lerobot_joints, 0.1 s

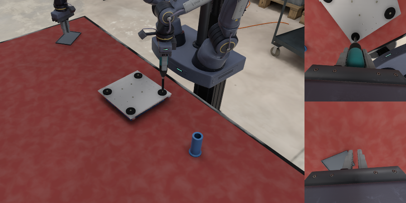R joints 0 42 -44 66 12 70 34, 525 -463 123, 0 0 -100, 94 33 0, 12. L joints -22 11 -6 109 -20 67 -11, 383 172 194, 0 0 -100, -58 -81 0, 35. Torso joints 429. Base. Camera 1029 912 872, -46 -58 -67, -79 62 0
{"right_j1.pos": 0.4, "right_j2.pos": 42.2, "right_j3.pos": -44.4, "right_j4.pos": 65.6, "right_j5.pos": 12.1, "right_j6.pos": 69.7, "right_j7.pos": 34.0, "right_grip.pos": 11, "left_j1.pos": -21.9, "left_j2.pos": 11.2, "left_j3.pos": -6.2, "left_j4.pos": 108.7, "left_j5.pos": -19.8, "left_j6.pos": 67.1, "left_j7.pos": -11.0, "left_grip.pos": 32, "t1.pos": 429.1, "forward.pos": 0.0, "left.pos": 0.0, "turn_left.pos": 0.0}

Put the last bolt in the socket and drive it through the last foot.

{"right_j1.pos": 0.4, "right_j2.pos": 42.2, "right_j3.pos": -44.4, "right_j4.pos": 65.5, "right_j5.pos": 12.1, "right_j6.pos": 69.7, "right_j7.pos": 34.0, "right_grip.pos": 11, "left_j1.pos": -22.0, "left_j2.pos": 11.6, "left_j3.pos": -6.1, "left_j4.pos": 108.5, "left_j5.pos": -19.9, "left_j6.pos": 67.1, "left_j7.pos": -10.8, "left_grip.pos": 1, "t1.pos": 429.0, "forward.pos": 0.0, "left.pos": -0.1, "turn_left.pos": 0.0}
